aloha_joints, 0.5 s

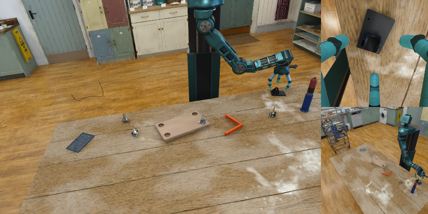R joints -85 32 77 40 -97 112, 52 490 74, 0 0 -100, 96 -29 0, 88, tips 0 -53 152, 45 26 153, -45 26 152. Torso joints 647. Base. Camera 1420 -88 870, -81 -15 -56, -10 99 -11
[-1.483, 0.562, 1.348, 0.691, -1.700, 1.949, 0.60, 0.000, -0.053, 0.152, 0.045, 0.026, 0.153, -0.045, 0.026, 0.152, 0.647, 0.000, 0.000, 0.000]

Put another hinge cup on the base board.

[-1.254, 0.434, 1.665, 0.615, -1.704, 2.260, 0.33, 0.000, -0.037, 0.143, 0.024, 0.014, 0.136, -0.024, 0.014, 0.136, 0.647, 0.000, 0.000, 0.000]
